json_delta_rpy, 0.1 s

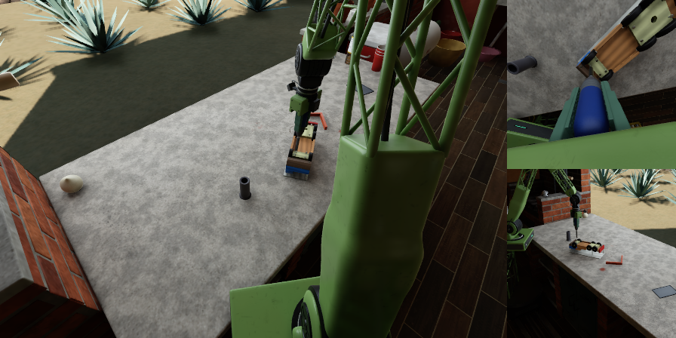R 645 -77 229, -2 -1 -100, 61 -79 -1, 32. Base. Head -8 48. Camera 18 184 739, 66 -9 -74, -14 -99 0

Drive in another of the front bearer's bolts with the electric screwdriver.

{"arm": {"grip": 0.00}}
